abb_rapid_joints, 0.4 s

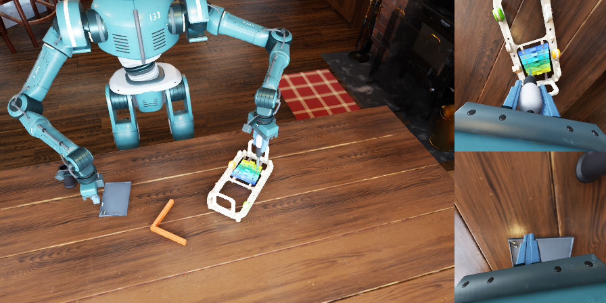R joints 41 40 -58 86 55 -85 128, 469 -247 34, 0 0 -100, -100 0 0, 0. L joints 69 61 -77 93 80 -85 -40, 475 347 168, 0 -1 -100, -95 -31 0, 34. Torso joints 445. Base. Camera 1309 -23 1074, -66 20 -72, 26 96 2
T_ROB_R: MoveAbsJ [41.3,39.8,-57.6,86.4,54.7,-84.8,127.6], vmax, fine, tool0;
T_ROB_R: g_MoveTo 0.0;
T_ROB_L: MoveAbsJ [69.5,60.6,-77.3,93.0,80.1,-84.7,-40.2], vmax, fine, tool0;
T_ROB_L: g_MoveTo 34.3;
Set_torso [444.9];
Set_base [0.0,0.0,0.0];

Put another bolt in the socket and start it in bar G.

T_ROB_R: MoveAbsJ [41.4,39.7,-57.6,86.3,54.7,-84.9,127.6], vmax, fine, tool0;
T_ROB_L: MoveAbsJ [68.8,60.2,-77.7,92.7,79.4,-84.2,-40.1], vmax, fine, tool0;
T_ROB_L: g_MoveTo 0.0;
Set_base [-0.1,-0.2,0.0];
